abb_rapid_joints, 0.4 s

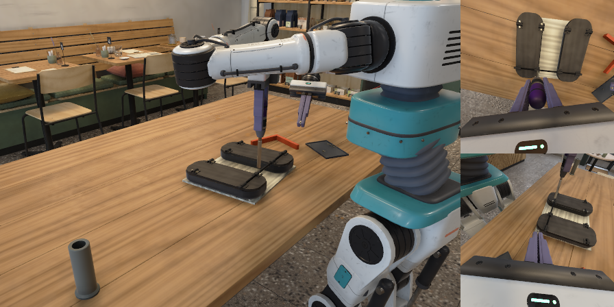R joints 57 23 -60 68 106 -92 91, 435 -27 130, -46 61 -64, 80 60 0, 2. L joints 76 63 -72 133 89 -99 -72, 329 238 206, 0 0 -100, 62 -78 0, 32. Torso joints 387. Base. Camera -483 880 565, 76 -51 -40, -55 -83 0
T_ROB_R: MoveAbsJ [56.9,23.1,-60.0,67.6,106.4,-91.9,90.5], vmax, fine, tool0;
T_ROB_R: g_MoveTo 1.6;
T_ROB_L: MoveAbsJ [76.2,62.6,-71.8,133.3,89.1,-98.8,-72.0], vmax, fine, tool0;
T_ROB_L: g_MoveTo 32.0;
Set_torso [387.5];
Set_base [0.0,0.0,0.0];

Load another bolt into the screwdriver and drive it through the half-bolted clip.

T_ROB_R: MoveAbsJ [48.4,22.7,-55.9,70.8,111.7,-79.0,95.3], vmax, fine, tool0;
T_ROB_R: g_MoveTo 0.5;
T_ROB_L: MoveAbsJ [76.5,62.6,-71.6,133.3,89.4,-99.0,-71.9], vmax, fine, tool0;
T_ROB_L: g_MoveTo 0.0;
Set_torso [386.2];
